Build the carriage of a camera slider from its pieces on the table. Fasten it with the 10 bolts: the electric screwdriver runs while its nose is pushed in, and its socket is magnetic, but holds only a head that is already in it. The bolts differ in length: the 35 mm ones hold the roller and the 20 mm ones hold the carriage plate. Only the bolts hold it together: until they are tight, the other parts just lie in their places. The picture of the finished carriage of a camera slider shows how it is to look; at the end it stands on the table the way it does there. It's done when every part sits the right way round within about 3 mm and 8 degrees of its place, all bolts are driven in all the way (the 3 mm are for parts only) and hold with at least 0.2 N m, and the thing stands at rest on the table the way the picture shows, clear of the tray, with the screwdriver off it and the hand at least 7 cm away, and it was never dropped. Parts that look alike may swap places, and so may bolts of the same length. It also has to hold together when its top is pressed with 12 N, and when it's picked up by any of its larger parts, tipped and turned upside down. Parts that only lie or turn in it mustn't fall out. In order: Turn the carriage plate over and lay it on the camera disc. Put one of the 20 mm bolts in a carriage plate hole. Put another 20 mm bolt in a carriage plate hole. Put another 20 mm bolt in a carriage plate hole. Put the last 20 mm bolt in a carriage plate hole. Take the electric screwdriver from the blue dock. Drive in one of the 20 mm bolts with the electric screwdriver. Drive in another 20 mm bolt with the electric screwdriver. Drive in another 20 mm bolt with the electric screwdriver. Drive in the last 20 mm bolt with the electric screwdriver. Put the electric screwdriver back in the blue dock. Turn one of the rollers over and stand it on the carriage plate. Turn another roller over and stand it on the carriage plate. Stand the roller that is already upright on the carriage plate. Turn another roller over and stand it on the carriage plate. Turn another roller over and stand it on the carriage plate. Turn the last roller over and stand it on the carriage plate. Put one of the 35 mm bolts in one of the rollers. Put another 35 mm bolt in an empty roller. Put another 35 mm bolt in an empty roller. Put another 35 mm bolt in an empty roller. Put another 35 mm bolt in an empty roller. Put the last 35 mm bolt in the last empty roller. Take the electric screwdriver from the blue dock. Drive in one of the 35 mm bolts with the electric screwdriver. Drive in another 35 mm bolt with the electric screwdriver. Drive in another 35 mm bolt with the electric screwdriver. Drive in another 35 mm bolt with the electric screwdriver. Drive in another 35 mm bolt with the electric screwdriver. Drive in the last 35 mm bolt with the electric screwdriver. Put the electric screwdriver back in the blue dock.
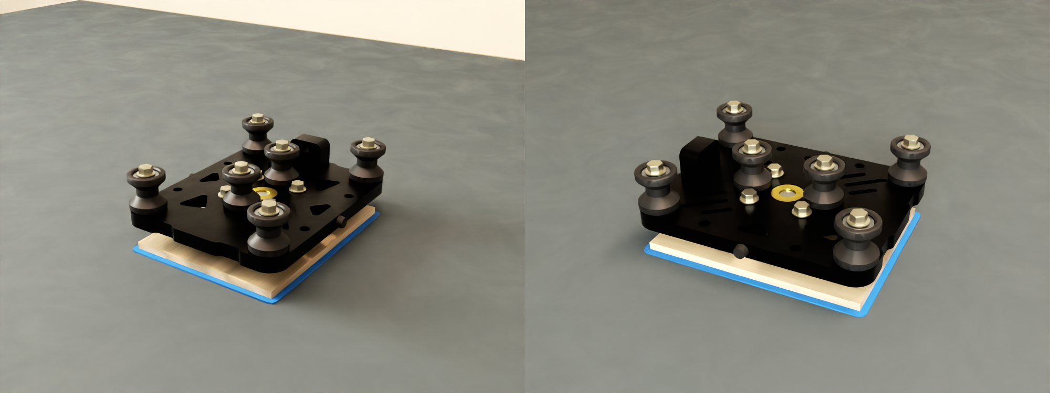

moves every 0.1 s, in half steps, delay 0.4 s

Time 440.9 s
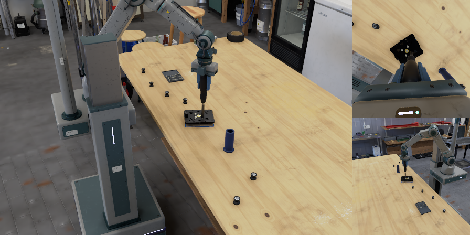C532 R526708633500600497588498452034e456604654

R534454424500470500500
R538458418500466498500
R537462414500464498500
R539466412500464500500
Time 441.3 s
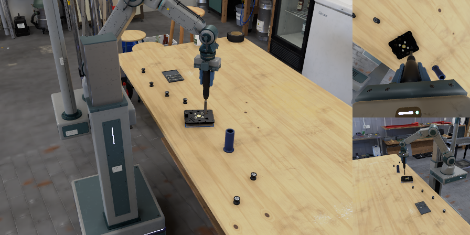C532 R529698625500600497592498462034e456603651

R541470412500464500500
R541474412502464498500
R539478412502464498500
R537486416500466498500
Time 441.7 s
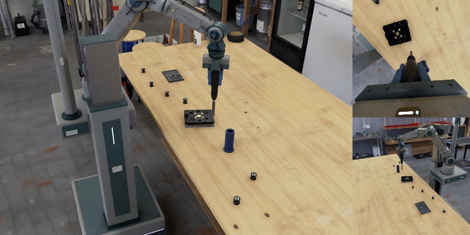C532 R536691610501600497598498482034e461607642

R534500426500470500500
R527510442500476500500
R518518461500484498500
R511526477500490498500
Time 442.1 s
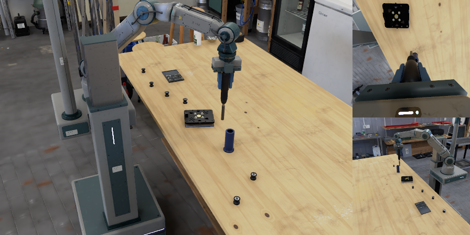C532 R545685588502600499599498512034e469616630

R505532490
R502538498
R498544502
R498548502
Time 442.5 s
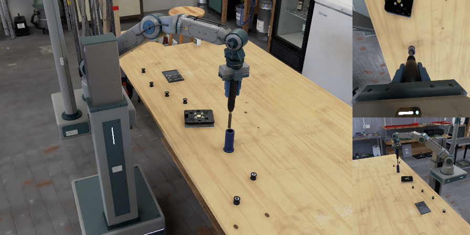C532 R550688577503600499596498527034e476628620

R500556500
R500560500
R498558500
R498548500
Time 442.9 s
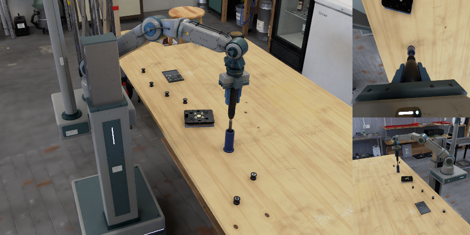C532 R551697576503600499596498528034e477630619

R500536500
R500526502
R500514502
R500506500
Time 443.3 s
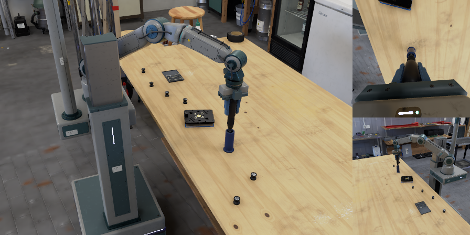C532 R551708576503600499596498528034e478632619

hold
hold
hold
hold
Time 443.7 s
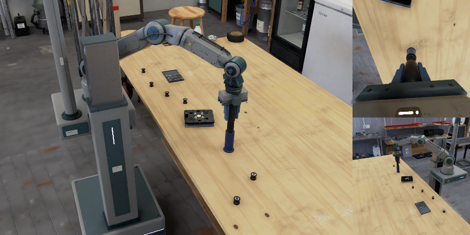C532 R551714576503600499596498528034e479634619

hold
hold
R500504500500500500520
hold
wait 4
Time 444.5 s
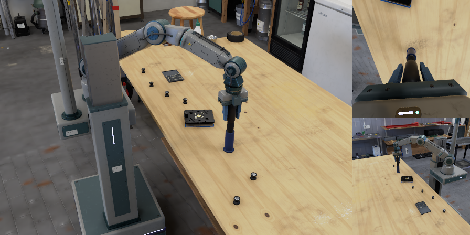C532 R551715576503600499596498528054e480634618

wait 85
R498494500
R498486500
R500474500
R500466500
R500456500
R498448500
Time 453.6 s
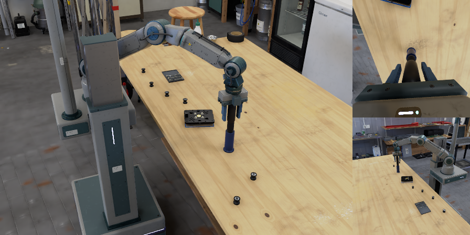C532 R551714576503600499596498528054e480634619

R500446498500504500500
R502450496502508498500
R505462490504514496500
R507472484506522496500
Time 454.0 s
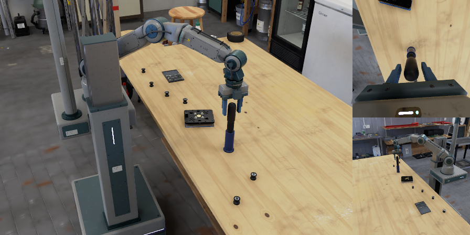C532 R551706576503600499596498528054e478632619

R509482477508530494500
R511488473508534492500
R511490473507536490500
R509492473507536490503
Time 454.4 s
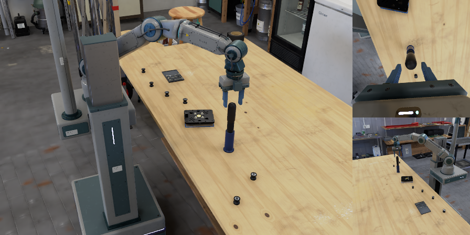C532 R551697575504600500597496522054e477630618

R511492475507538490500
R511492475508538492491
R511492473510536491500
R511492473509536489496
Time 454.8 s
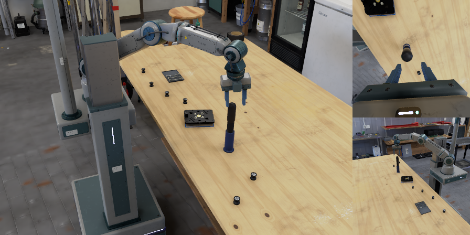C532 R554694570511599504599489495055e477632613

R511490473507538490500
R511490473507538490496
R511492473507536490500
R511492473507536490497
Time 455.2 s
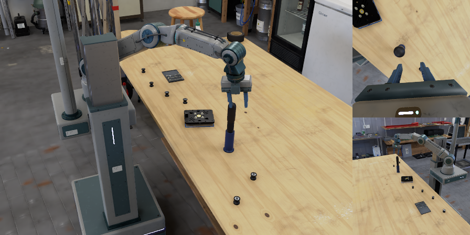C532 R556693565519598506593484469044e476634610

R511492473507536490500
R511494473508536492500
R511500473510538491500
R513504473507538490500e504502502
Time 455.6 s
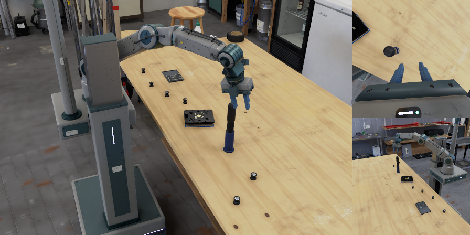C532 R559691560528596505580479444037e475634607

R511510473507536490500
R511514473507536490503
R508518471507538490500
R511520473507538490497
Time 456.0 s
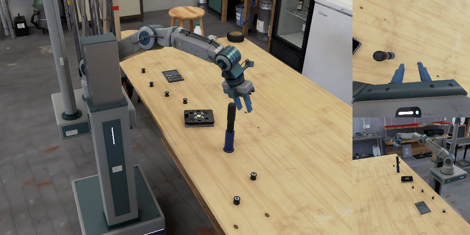C532 R562690555535594502560479423037e474635605

R511520475508536492500
R511520473508536492500
R510522471507536490500
R513526473507538490500
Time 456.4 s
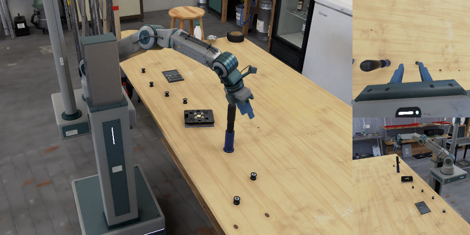C532 R565693550542591497536480409039e474635606

R511540475508536492500
R509556475508536492500
R509576475507534490500
R511590475507534490500
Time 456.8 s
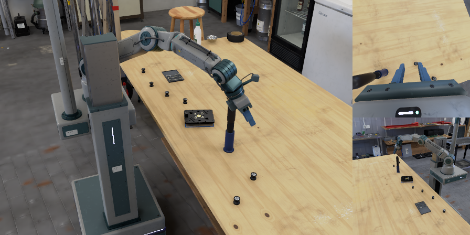C532 R568698544547588490510484402036e475636605

R511602475508534492500
R509604475508534492500e526558499
R507602478506530492500
R505596480506528492500
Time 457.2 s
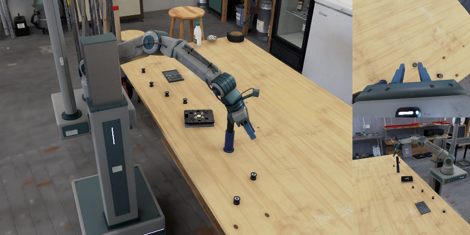C532 R571711539549586483483490402036e477641605

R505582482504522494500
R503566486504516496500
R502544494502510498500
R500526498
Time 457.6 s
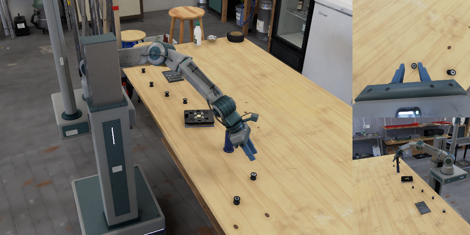C532 R573732533549584476461497408036e482652604

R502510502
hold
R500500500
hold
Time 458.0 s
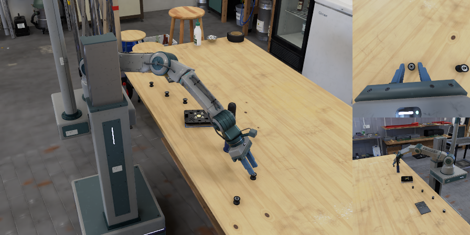C532 R574744531549583473451500413036e484662602

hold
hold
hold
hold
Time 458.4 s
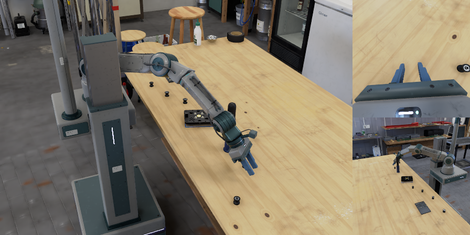C532 R574745531549583473451500413036e485663602

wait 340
R498496504500498500500
R497492514500494500500
R492486531500488500500
R485482549500482500500
R481482563500478500500
R480490571500474500500
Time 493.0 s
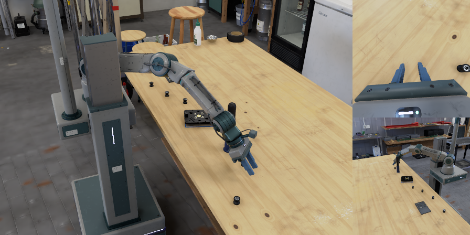C532 R574745531549583473452500412036e485663602

R481500563500476500500
R487508547500482500500
R492514529502490500500
R497516514
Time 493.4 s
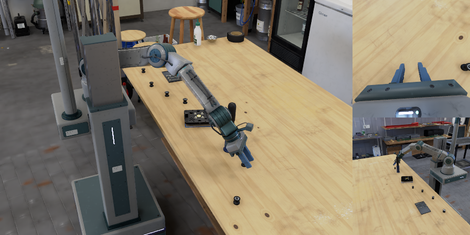C532 R571742540552583479462500407036e482651604

R498510502
R500504500
hold
hold
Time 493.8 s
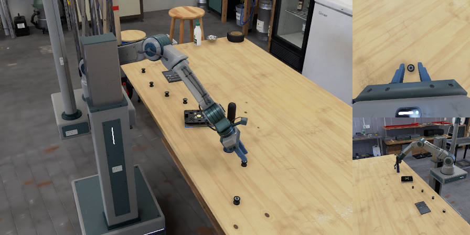C532 R568743551554583485474499403036e478644603

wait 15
R500504500
R500506500e508506508
R498512500
R500516500498498500500e510512507
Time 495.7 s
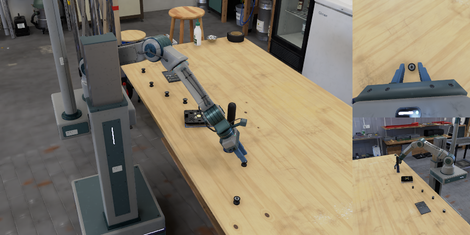C532 R568744551554583486475500403036e478645603

R498522500
R502520502
R500514500
R500508500
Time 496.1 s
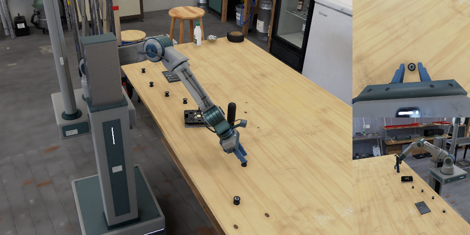C532 R568746552554583486475500403036e479646603

R500504500
hold
hold
R498500500500500500465
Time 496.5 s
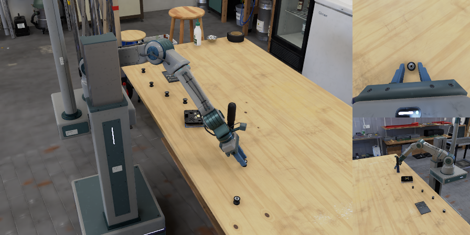C532 R568750551554583486476499403036e481649603

hold
hold
hold
hold
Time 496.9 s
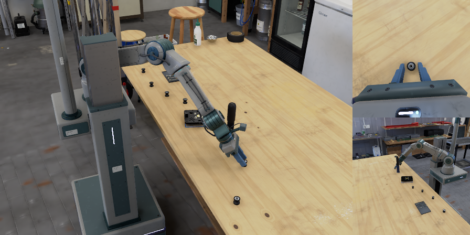C532 R568750551554583486476499403036e481649603

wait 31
R500498500
R500492500
R500484500
R496476500502502502500
R488470503506504504500
R476468503510510505500
